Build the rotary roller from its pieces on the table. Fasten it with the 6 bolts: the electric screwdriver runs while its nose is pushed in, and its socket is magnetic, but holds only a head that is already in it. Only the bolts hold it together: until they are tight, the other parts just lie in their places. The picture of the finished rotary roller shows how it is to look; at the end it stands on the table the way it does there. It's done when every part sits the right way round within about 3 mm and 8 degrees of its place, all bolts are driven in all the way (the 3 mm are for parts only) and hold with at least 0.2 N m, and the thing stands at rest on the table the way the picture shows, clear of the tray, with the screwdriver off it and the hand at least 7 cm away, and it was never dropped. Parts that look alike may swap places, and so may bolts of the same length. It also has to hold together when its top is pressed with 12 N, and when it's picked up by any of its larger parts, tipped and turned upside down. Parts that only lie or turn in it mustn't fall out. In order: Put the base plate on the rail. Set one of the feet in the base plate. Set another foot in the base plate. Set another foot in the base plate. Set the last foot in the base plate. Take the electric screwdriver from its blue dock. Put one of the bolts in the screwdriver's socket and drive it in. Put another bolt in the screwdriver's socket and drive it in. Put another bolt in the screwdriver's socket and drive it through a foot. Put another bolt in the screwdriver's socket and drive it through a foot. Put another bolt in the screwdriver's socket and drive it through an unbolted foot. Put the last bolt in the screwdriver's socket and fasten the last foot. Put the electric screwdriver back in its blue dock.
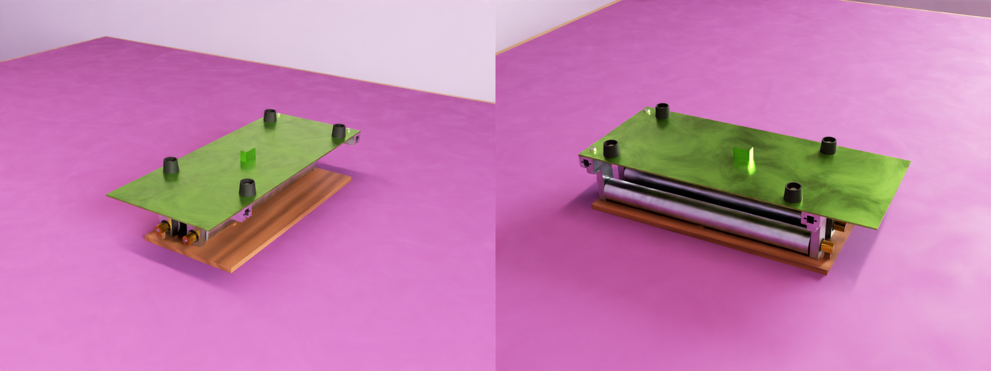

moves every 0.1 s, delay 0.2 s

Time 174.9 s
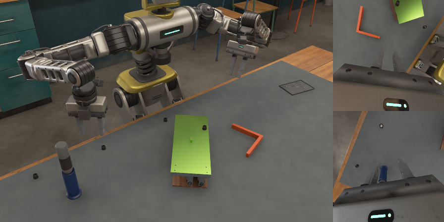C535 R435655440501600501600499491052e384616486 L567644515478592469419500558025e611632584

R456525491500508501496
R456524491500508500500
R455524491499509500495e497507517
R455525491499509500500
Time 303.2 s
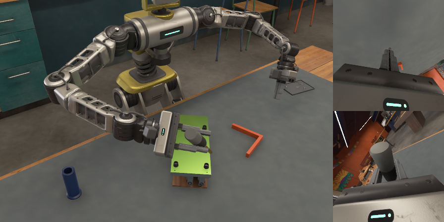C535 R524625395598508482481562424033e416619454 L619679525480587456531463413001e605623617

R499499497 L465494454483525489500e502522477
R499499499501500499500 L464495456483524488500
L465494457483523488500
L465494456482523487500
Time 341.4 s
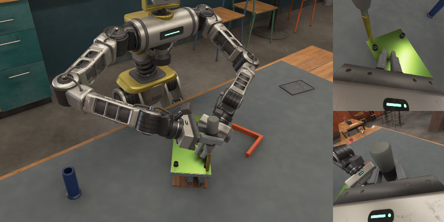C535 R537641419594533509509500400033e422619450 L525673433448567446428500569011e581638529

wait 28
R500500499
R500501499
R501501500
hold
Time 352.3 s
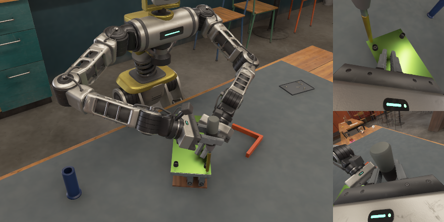C535 R537641419594534509509500400033e422619450 L525673433448567446428500569011e581638529

hold
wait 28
R500500499
hold
R500501499
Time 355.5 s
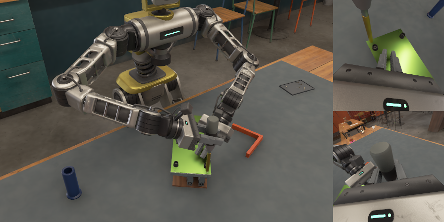C535 R537641419594533509509500400033e422619450 L525673433448567446428500569011e581638529

R501501500
R501501501
R500501501
R499501501
hold
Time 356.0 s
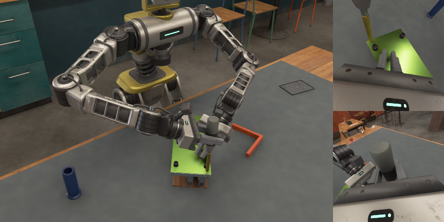C535 R537641419594534509509500400033e423619450 L525673433448567446428500569011e581638529

R500501500
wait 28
R500501499
R501501499
R501501500
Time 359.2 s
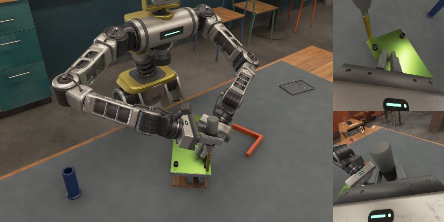C535 R537641419594533509509500400033e422619450 L525673433448567446428500569011e581638529

hold
R499501501
hold
hold
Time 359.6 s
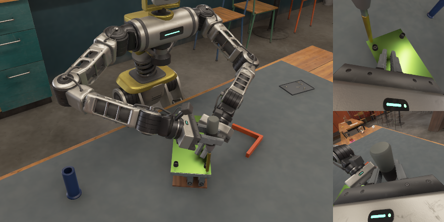C535 R537641419594534509509500400033e422619450 L525673433448567446428500569011e581638529

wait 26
R501501500
hold
hold
R500500499
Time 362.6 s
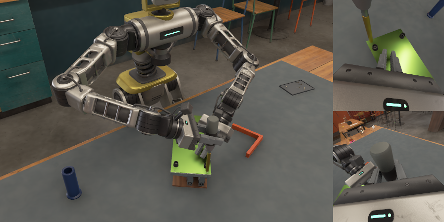C535 R537641419594533509509500400033e422619450 L525673433448567446428500569011e581638529

hold
R501500500
R501500501
R500500502
R499500501
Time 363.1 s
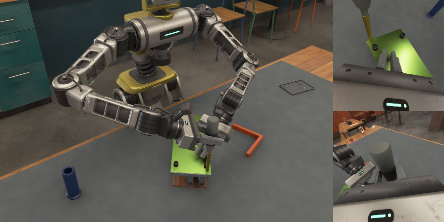C535 R537641419594534509509501400033e422619450 L525673433448567446428500569011e581638529

hold
R500501499
hold
hold
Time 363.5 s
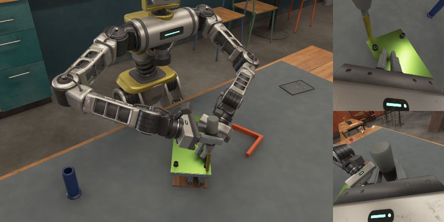C535 R537641419594533508509500400033e422619450 L525673433448567446428500569011e581638529

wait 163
R500500500
R500499500
R500498500
hold
R500498501
hold
hold
hold
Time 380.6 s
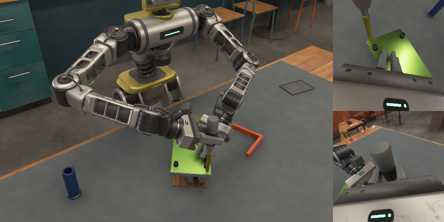C535 R537641419594534509509500400033e422619450 L525673433448567446428499569011e581638529

hold
hold
R500499500
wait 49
R500499499
hold
hold
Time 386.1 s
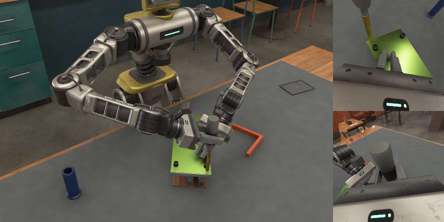C535 R537640419594534509509500400033e422619450 L525673433448567446428499569011e581638529

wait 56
R499499499
hold
R499500499499500500500
hold
hold
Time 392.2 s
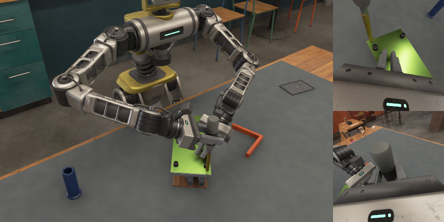C535 R537640419594533509509501400033e422619450 L525673433448567446428499569011e581638529

R500499499
hold
hold
hold
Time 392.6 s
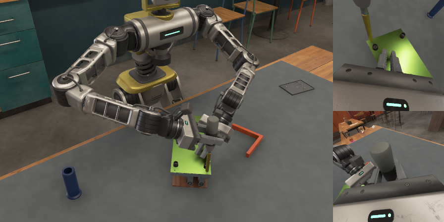C535 R536641419594534509509500400033e422619450 L525673433448567446428500569011e581638529

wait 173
R500500500
hold
R500501501
R500500501
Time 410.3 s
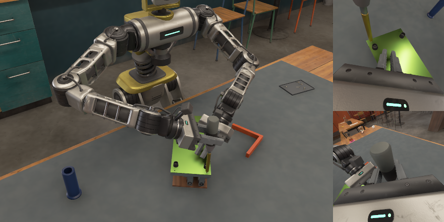C535 R537641419594534509509500400033e423619450 L525673433448567446428500569011e581638529

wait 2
R499500500
hold
R500500499
hold
R500500500
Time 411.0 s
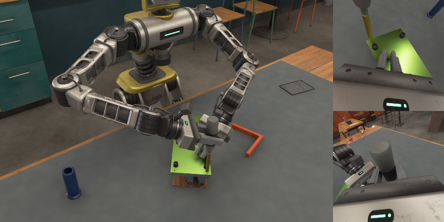C535 R536641419594533508509500400033e422619450 L525673433448567446428500569011e581638529

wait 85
R500500501
hold
R500500501
R500500501
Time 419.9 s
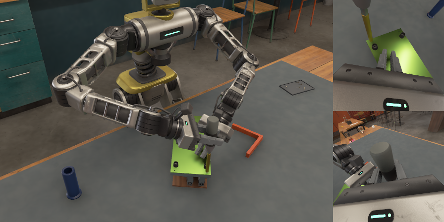C535 R536641419594534508509500400033e422619450 L525673433448567446428500569011e581638529

hold
hold
hold
hold
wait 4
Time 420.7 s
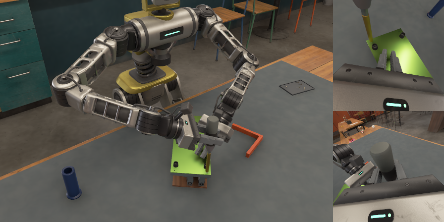C535 R536641419594534508509499400033e422619451 L525673433448567446428500569011e581638529

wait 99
R500500501
hold
hold
hold
hold
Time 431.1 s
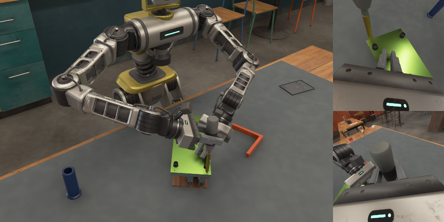C535 R536641419594534508509499400033e422619451 L525673433448567446428500569011e581638529

hold
hold
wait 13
R500499501501500500500
hold
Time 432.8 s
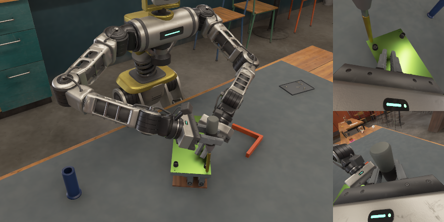C535 R537641419594534508509499400033e422619451 L525673433448567446428499569011e581638529

hold
hold
R500500500
hold
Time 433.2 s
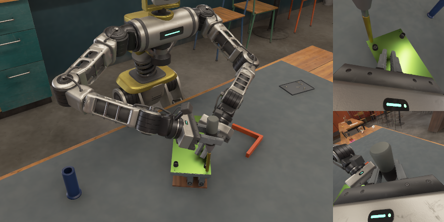C535 R537641419594534509509500400033e422619451 L525673433448567446428499569011e581638529

hold
hold
hold
hold
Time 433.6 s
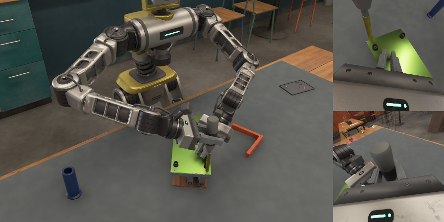C535 R537641419594534509509500400033e422619451 L525673433448567446428500569011e581638529

hold
hold
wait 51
R500503500
R500505499
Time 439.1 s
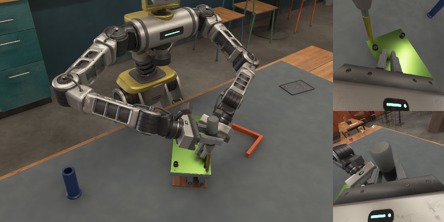C535 R537641419594534509509500400033e422619451 L525673433448567446428500569011e581638529

R500508500
R500508500
R500507500
hold
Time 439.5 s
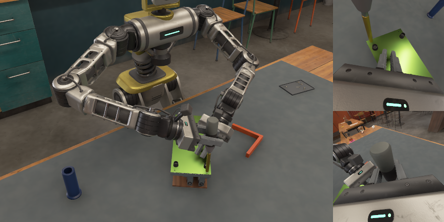C535 R536642419594533508509500400033e422619451 L525673433448567446428500569011e581638529

hold
hold
hold
hold
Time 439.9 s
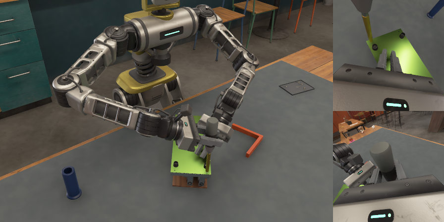C535 R536642419594533508509500400033e422620451 L525673433448567446428500569011e581638529

Re501507501
hold
hold
hold
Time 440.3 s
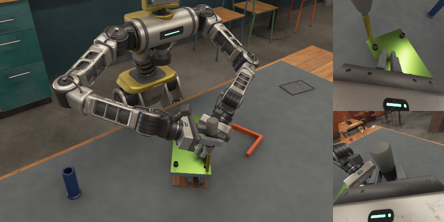C535 R536642419594533508509500400033e422620451 L525673433448567446428500569011e581638529

hold
hold
hold
hold
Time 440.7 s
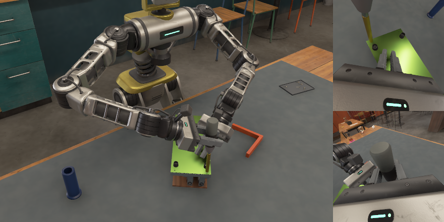C535 R536642419594533508509500400033e422621451 L525673433448567446428500569011e581638529

hold
hold
R500506500
hold
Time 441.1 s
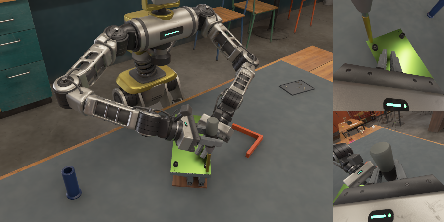C535 R536642419594533508509500400033e422621451 L525673433448567446428500569011e581638529

hold
hold
hold
hold
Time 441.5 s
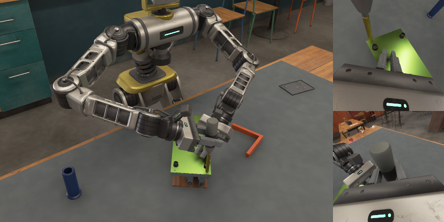C535 R536642419594533509509500400033e422621451 L525673433448567446428500569011e581638529

hold
hold
hold
hold
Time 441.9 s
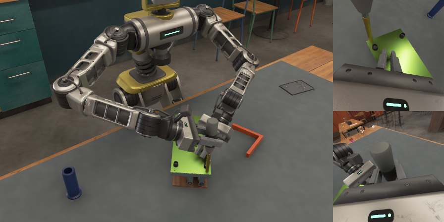C535 R536642419594533509509500400033e422621451 L525673433448567446428500569011e581638529

hold
hold
hold
R500506500
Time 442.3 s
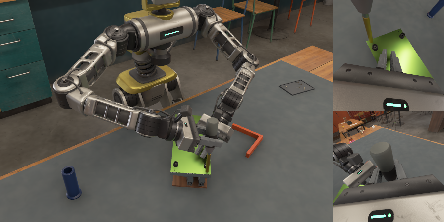C535 R536642419594533509509500400033e422621451 L525673433448567446428500569011e581638529

hold
hold
hold
hold
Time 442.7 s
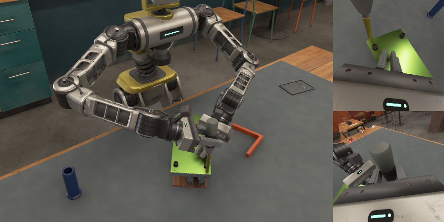C535 R536643419594533509509500400033e422621451 L525673433448567446428500569011e581638529

hold
hold
hold
hold
